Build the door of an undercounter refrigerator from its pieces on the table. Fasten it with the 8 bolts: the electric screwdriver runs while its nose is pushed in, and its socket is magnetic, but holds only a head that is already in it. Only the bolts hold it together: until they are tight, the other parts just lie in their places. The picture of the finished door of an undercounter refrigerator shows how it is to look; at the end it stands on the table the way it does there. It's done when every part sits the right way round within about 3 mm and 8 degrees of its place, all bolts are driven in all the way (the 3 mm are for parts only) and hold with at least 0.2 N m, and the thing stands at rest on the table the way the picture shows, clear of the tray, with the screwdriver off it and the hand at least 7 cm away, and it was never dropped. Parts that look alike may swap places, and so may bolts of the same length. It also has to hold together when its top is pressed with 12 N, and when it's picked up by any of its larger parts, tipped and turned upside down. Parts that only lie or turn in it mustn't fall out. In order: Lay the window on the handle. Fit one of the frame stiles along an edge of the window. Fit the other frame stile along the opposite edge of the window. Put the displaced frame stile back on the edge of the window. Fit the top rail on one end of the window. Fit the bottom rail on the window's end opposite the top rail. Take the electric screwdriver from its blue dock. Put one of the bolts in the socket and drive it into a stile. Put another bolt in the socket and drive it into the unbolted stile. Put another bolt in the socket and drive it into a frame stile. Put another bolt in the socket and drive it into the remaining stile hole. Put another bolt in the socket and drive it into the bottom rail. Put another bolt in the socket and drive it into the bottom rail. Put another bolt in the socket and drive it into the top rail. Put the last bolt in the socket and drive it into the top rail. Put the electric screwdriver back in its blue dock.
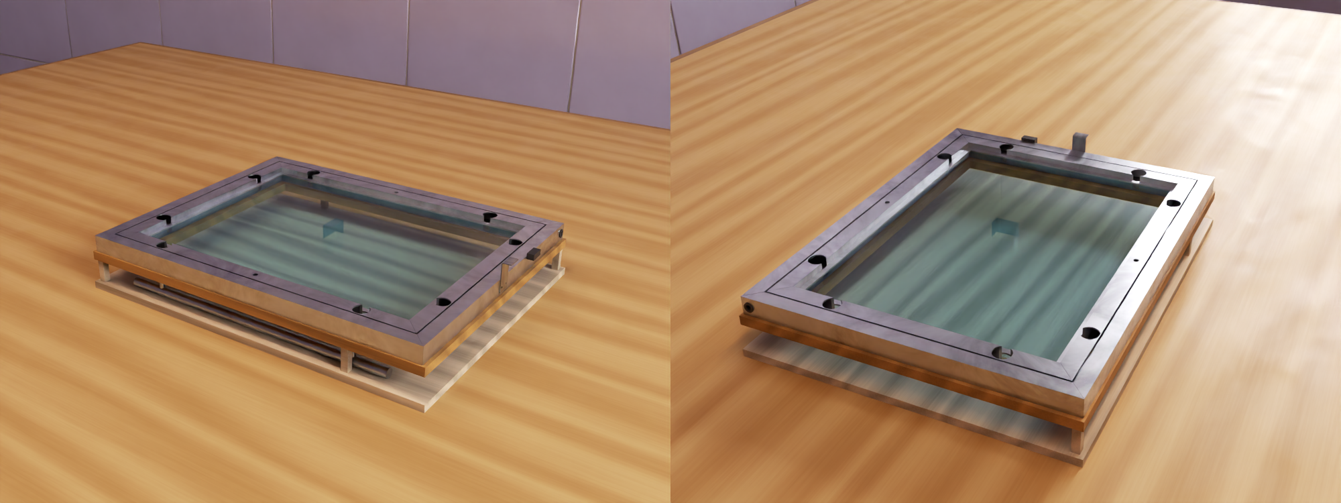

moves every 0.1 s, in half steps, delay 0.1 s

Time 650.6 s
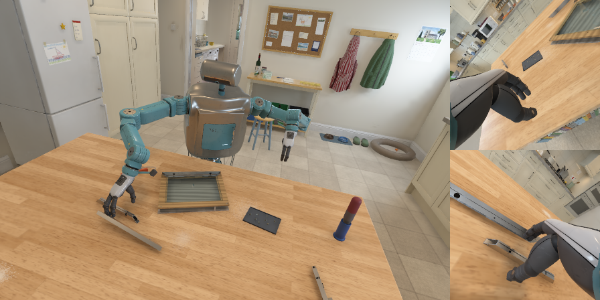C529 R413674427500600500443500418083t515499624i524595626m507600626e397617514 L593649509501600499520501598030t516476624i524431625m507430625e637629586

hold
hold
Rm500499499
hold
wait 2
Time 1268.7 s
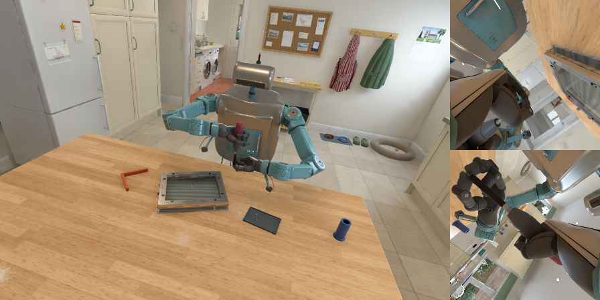C529 R535605457575503433567501575000t536562603i520535571m506534570e446617527 L522642467401513490510498401000t518461606i519449608m507456570e625647490

Rm500510488
L500502500
L498508501
L499514503
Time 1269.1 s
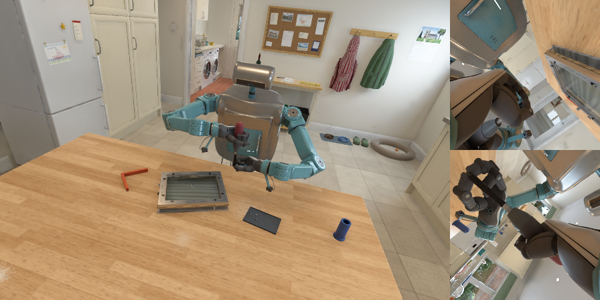C529 R535605457575503433567501575000t536562603i520535571m506534570e446618527 L521642467401513490510498401000t518462606i519449608m507456570e625648490

L501518502
L501516502t500498500
L500512500
hold
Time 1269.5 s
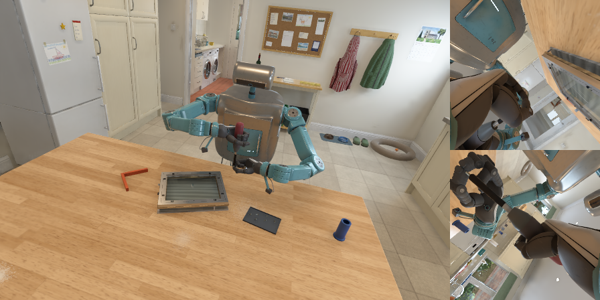C529 R535605457575503433567501575000t536562603i520535571m506534570e446618527 L521646467401513490510498401000t517461606i519449608m507456570e625649491

Rm499510487
hold
hold
hold
hold
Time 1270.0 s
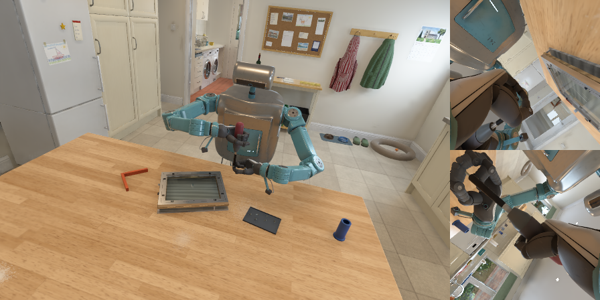C529 R535605457575502433567501575000t536562603i520535571m505534570e446618527 L521646467401513490510498401000t517460606i519449608m507456570e625649491

Rm500510488
hold
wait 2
Ri502512486m501510487
hold
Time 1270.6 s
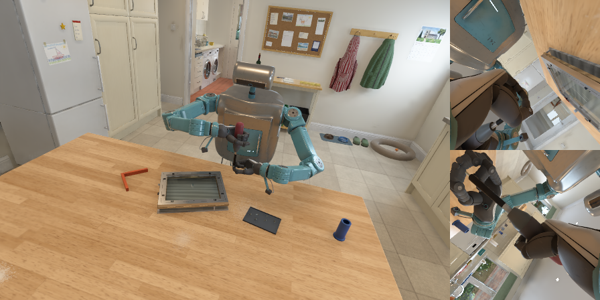C529 R535605457575502433567501575000t536562603i520535571m505534570e446618527 L521646467401513490510498401000t517460606i519449608m507456570e625649491

hold
hold
hold
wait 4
Ri502511485
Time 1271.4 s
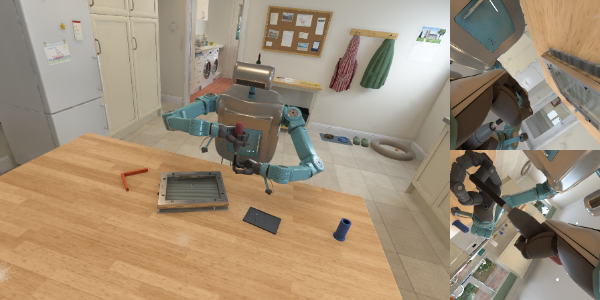C529 R535605457575502433567501575000t536562603i520535571m506534570e446618527 L521646467401513490510498401000t517460606i519449608m507456570e625649491

hold
hold
Rm500510487
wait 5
Rm499510487
hold
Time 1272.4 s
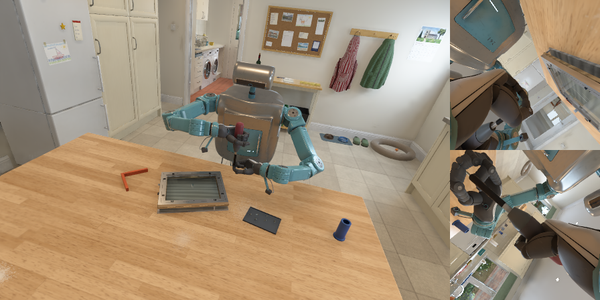C529 R535605457575502433567501575000t536562603i520535571m506534570e446618527 L521646467401513490510498401000t517460606i519449608m507456570e625649491

hold
hold
hold
hold
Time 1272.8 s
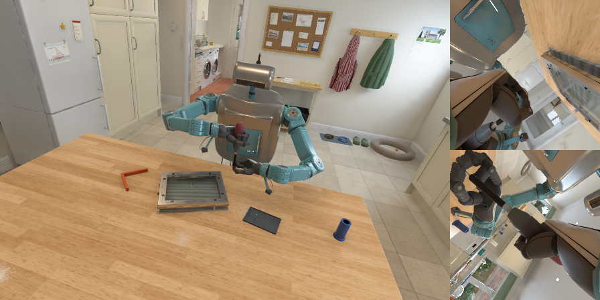C529 R535605457575502433567501575000t536562603i520535571m505534570e446618527 L521646467401513490510498401000t517460606i519449608m507456570e625649491

hold
Rm501510487
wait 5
Ri502511484
hold
hold
hold
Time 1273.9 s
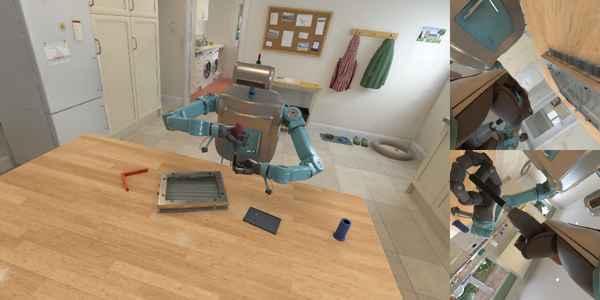C529 R535605457575502433567501575000t536562603i520535571m506534570e446618527 L521646467401513490510498401000t517460606i519449608m507456570e625649491

Rm500510488
hold
hold
hold
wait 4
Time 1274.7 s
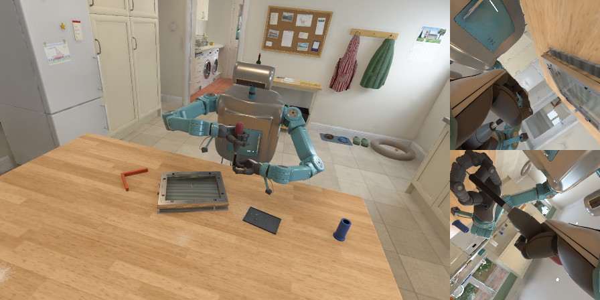C529 R535605457575502433567501575000t536562603i520535571m505534570e446618527 L521646467401513490510498401000t517460606i519449608m507456570e625649491

hold
Rm499510488
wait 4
Rm500510488
hold
hold
hold
Rm501510488
hold
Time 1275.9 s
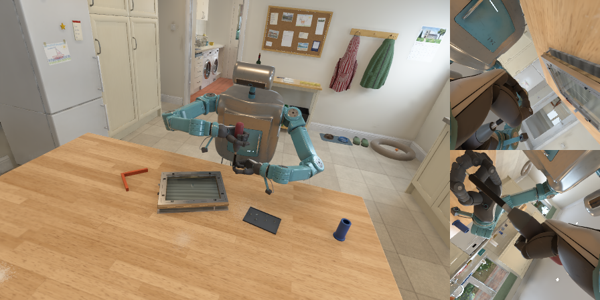C529 R535605457575502433567501575000t536562603i520535571m505534570e446618527 L521646467401513490510498401000t517460606i519449608m507456570e625649491

hold
hold
hold
hold
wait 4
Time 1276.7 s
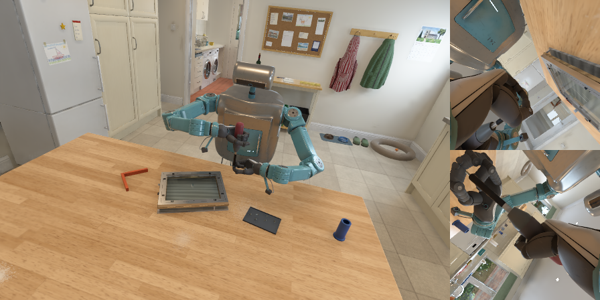C529 R535605457575502433567501575000t536562603i520535571m506534570e446618527 L521646467401513490510498401000t517460606i519449608m507456570e625649491

hold
Rm500510487
Ri502512485
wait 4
Rm499510488
hold
hold
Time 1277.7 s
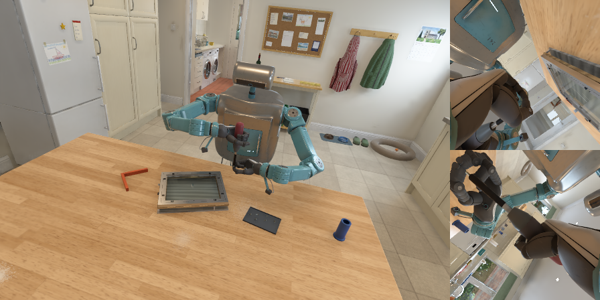C529 R535605457575502433567501575000t536562603i520535571m505534570e446618527 L521646467401513490510498401000t517460606i519449608m507456570e625649491

hold
hold
hold
Rm500510488
hold
Rm501510488
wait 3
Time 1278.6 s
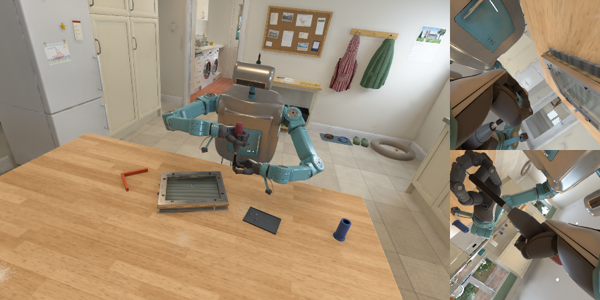C529 R535605457575502433567501575000t536562603i520535571m506534570e446618527 L521646467401513490510498401000t517460606i519449608m507456570e625649491

hold
hold
hold
hold
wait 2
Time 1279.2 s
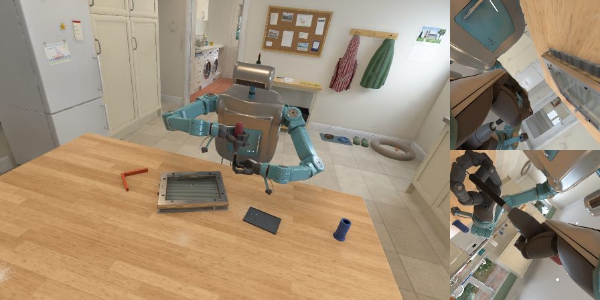C529 R535605457575502433567501575000t536562603i520535571m506534570e446618527 L521646467401513490510498401000t517460606i519449608m507456570e625649491

Rm500510487
hold
hold
hold
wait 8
